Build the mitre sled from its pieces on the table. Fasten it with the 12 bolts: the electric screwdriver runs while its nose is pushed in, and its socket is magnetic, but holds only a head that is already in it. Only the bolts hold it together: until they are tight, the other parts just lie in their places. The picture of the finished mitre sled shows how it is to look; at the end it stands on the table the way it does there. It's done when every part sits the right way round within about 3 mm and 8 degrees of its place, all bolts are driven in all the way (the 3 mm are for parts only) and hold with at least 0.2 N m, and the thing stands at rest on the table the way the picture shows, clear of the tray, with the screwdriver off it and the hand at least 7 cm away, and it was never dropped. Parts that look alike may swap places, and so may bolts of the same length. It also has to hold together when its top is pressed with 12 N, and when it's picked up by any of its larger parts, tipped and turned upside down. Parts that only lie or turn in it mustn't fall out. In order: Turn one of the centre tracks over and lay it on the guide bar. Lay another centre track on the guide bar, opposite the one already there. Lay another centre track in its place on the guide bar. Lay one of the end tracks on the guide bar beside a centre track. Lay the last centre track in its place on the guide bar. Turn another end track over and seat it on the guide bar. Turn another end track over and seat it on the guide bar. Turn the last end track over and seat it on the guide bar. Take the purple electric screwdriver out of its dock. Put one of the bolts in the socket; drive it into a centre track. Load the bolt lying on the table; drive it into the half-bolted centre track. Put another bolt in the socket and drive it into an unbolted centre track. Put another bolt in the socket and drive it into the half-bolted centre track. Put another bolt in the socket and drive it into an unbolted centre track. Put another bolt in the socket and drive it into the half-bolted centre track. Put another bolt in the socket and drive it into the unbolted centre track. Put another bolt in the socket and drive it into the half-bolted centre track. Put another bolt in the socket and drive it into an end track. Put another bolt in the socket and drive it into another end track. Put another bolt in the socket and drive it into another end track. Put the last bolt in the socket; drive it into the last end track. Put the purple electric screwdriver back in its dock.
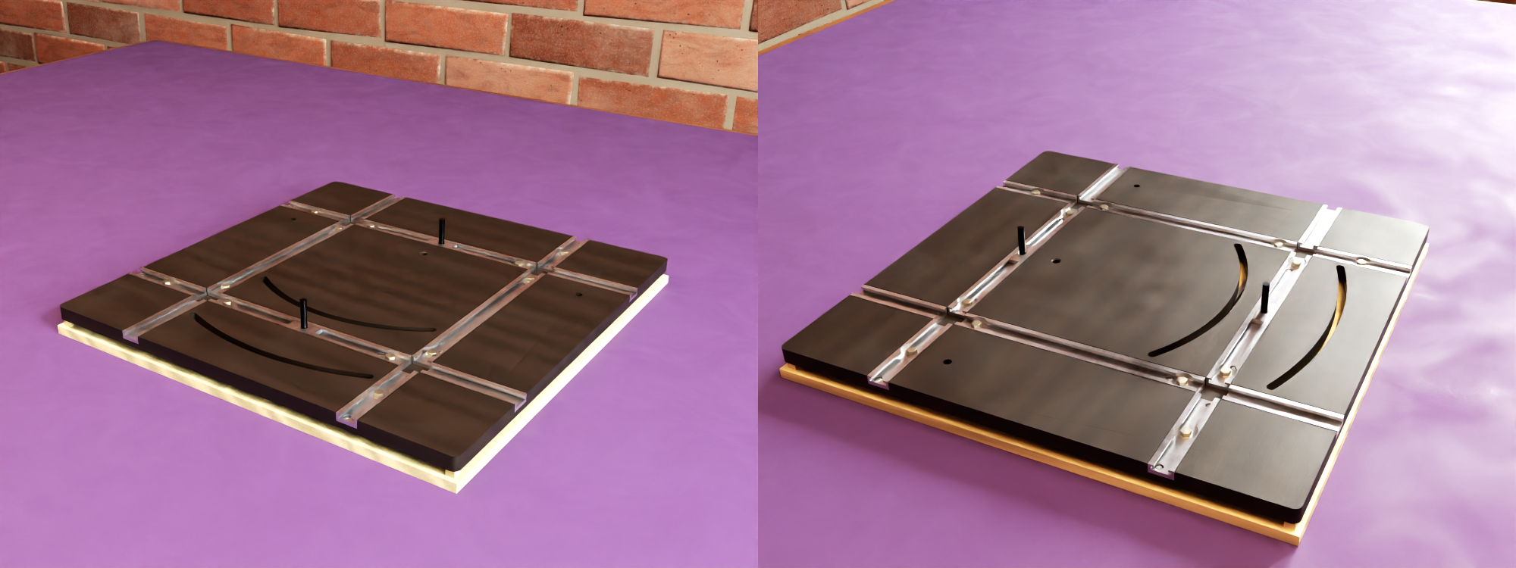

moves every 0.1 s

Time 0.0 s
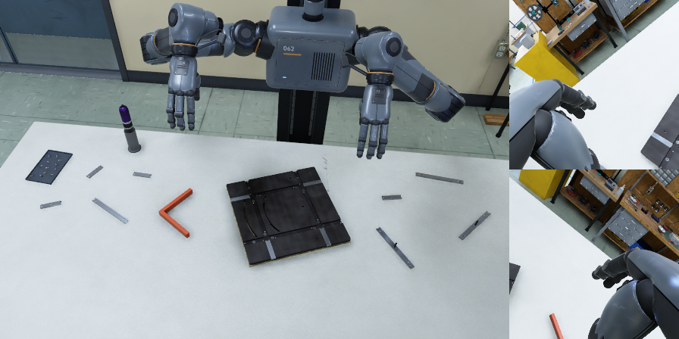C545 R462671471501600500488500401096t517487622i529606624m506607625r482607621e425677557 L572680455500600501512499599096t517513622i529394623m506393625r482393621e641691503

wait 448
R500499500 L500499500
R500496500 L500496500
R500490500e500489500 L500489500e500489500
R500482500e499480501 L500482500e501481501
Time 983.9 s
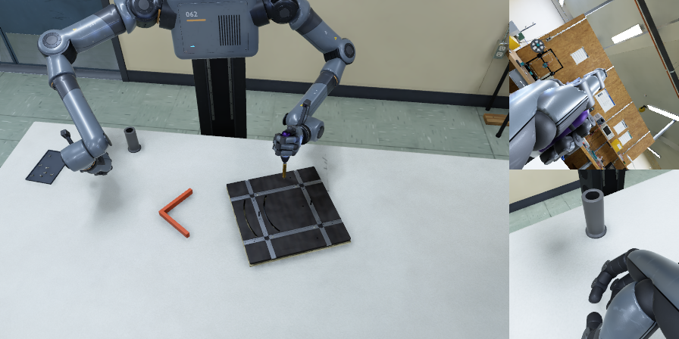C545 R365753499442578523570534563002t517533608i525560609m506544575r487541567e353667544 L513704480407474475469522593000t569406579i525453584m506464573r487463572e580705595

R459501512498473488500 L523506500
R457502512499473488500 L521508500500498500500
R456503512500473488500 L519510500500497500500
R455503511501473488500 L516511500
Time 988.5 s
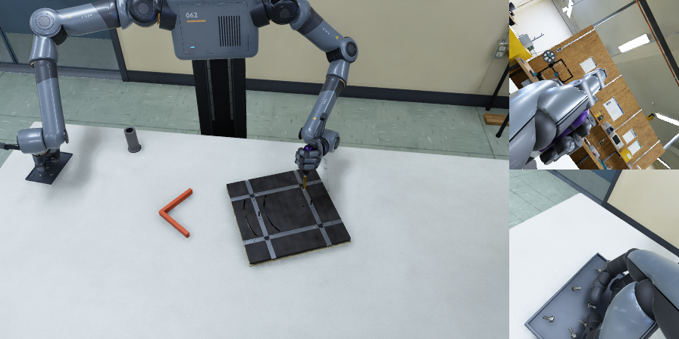C545 R323762509478597487499513599002t517533608i525560609m506544575r487541567e345659558 L529717479408474470464522591000t569406579i525453584m506464573r487463572e581704595

L499501501
hold
L499499499
L500499499
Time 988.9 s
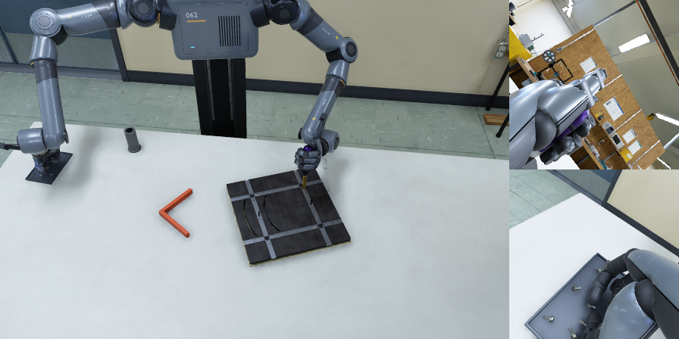C545 R323762509478597487499513599002t517533608i525560609m506544575r487541567e345659558 L528718479408474470464522591000t569406579i525453584m506464573r487463572e581704595

L501500499
L502500500
L501500502
L500500503
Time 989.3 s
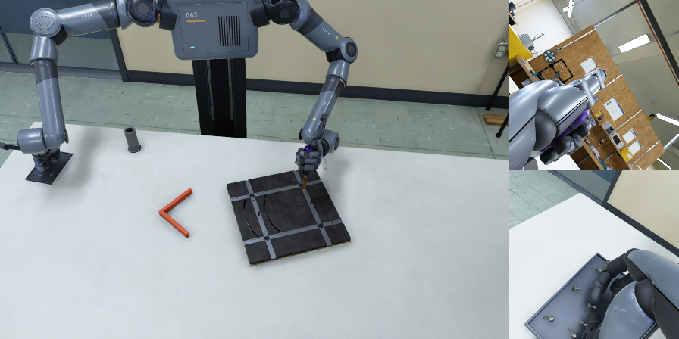C545 R323762509478597487499513599002t517533608i525560609m506544575r487541567e345659558 L529718479408474470464521591000t569406579i525453584m506464573r487463572e581704595

L498500501
hold
L499500499
L500500498
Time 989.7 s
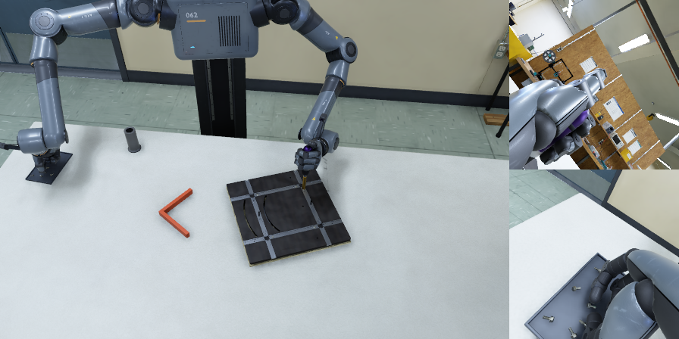C545 R323762509478597487499513599002t517533608i525560609m506544575r487541567e345659558 L529718479408474470464522591000t569406579i525453584m506464573r487463572e581704595

L501500499
L502500501
L501501502
hold
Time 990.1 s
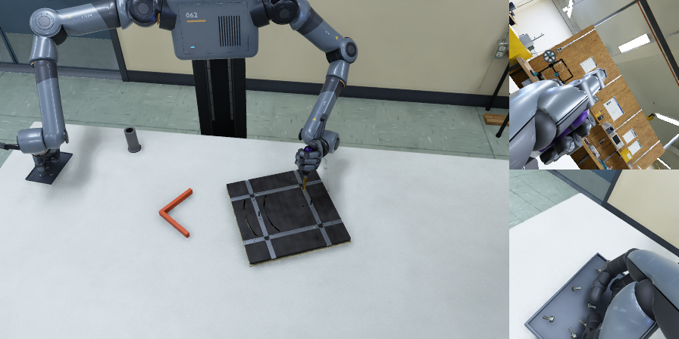C545 R323762509478597487499513599002t517533608i525560609m506544575r487541567e345659558 L529718480408474470464522591000t569406579i525453584m506464573r487463572e581704595

L499501501
L499501500
hold
L500500499
hold
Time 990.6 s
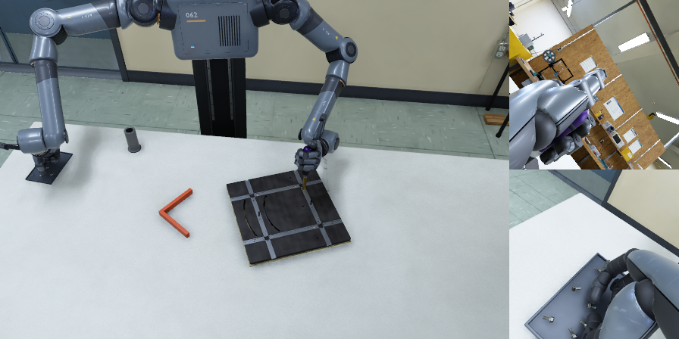C545 R323762509478597487499513599002t517533608i525560609m506544575r487541567e345659558 L529718479408474470464522591000t569406579i525453584m506464573r487463572e581704595

L501500500
hold
L500499501
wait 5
L500501500
L500503500
L500505500
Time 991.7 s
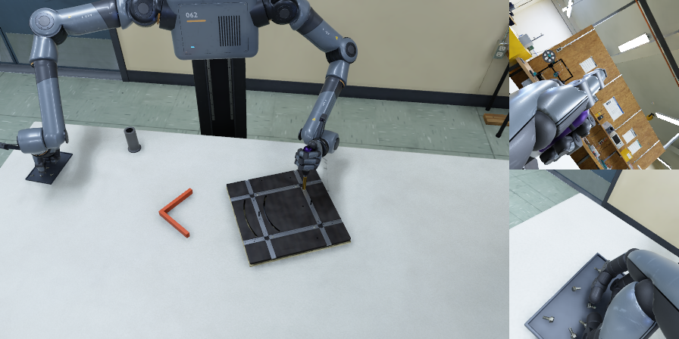C545 R323762509478597487499513599002t517533608i525560609m506544575r487541567e345659558 L529719480408474470464522591000t569406579i525453584m506464573r487463572e581704594

L501506501
hold
L501505500
L501505500
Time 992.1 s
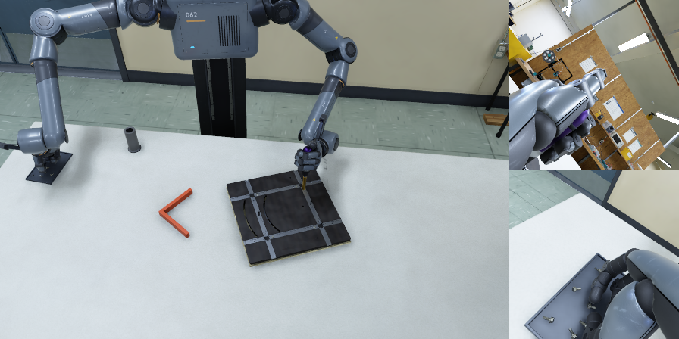C545 R323762509478597487499513599002t517533608i525560609m506544575r487541567e345659558 L528719480408474470464522591000t569406579i525453584m506464573r487463572e581704594

L502505500
L502506501
hold
hold
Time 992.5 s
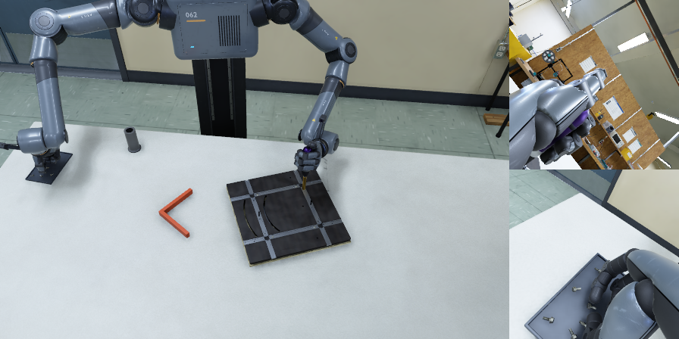C545 R323762509478597487499513599002t517533608i525560609m506544575r487541567e345659558 L528720480408474470464523591000t569406579i525453584m506464573r487463572e581704594

L502505499502500500500
L502506499
L502506500503499500500
L501506500504499500500
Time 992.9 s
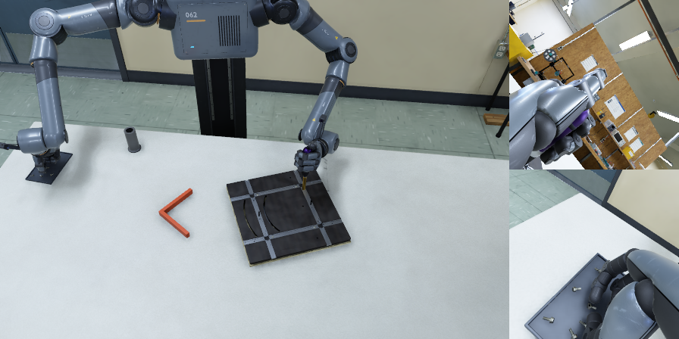C545 R323762509479597487499513599002t517533608i525560609m506544575r487541567e345659558 L528720480408476469464521591000t569406579i525453584m506464573r487463573e581704595

hold
L502506500503500501500
hold
L502506501503500500500
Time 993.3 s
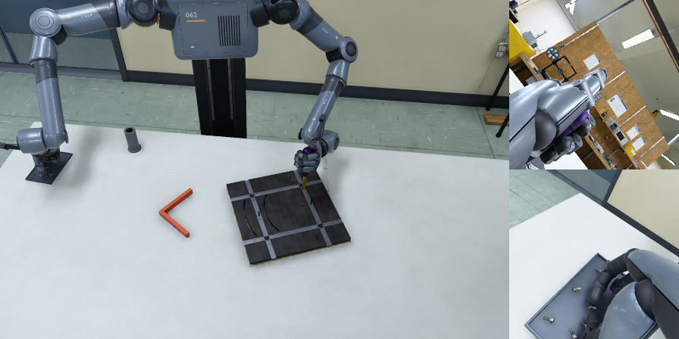C545 R323762509478597487499513599002t517533608i525560609m506544575r487541567e345659558 L528720479408476469465520591000t570406579i525453584m506464573r487463573e581704595

L502506501
hold
hold
hold
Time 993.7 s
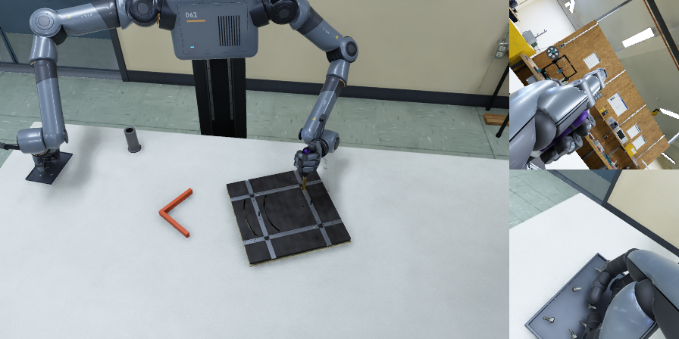C545 R323762509479597487499513599002t517533608i525560609m506544575r487541567e345659558 L528720479408477470465520592000t570406579i525453584m506464573r487462573e582703595

hold
L502506501
L502507501
hold
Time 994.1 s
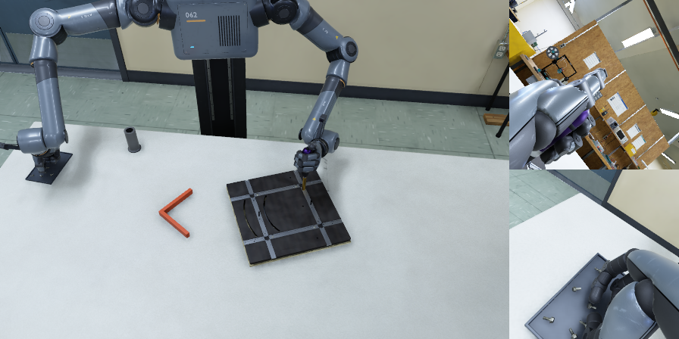C545 R323762509479597487499513599002t517533608i525560609m506544575r487541567e345659558 L528721480408477470465520592000t570406579i525453584m506464573r487462573e581703594

hold
hold
hold
L502507501
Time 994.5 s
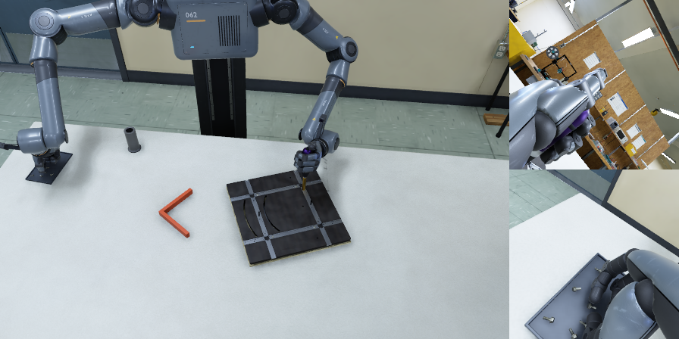C545 R323762509478597487499513599002t517533608i525560609m506544575r487541567e345659558 L528721480408477470465520592000t570406579i525453584m506464573r487462573e581703594

hold
hold
hold
L503507500
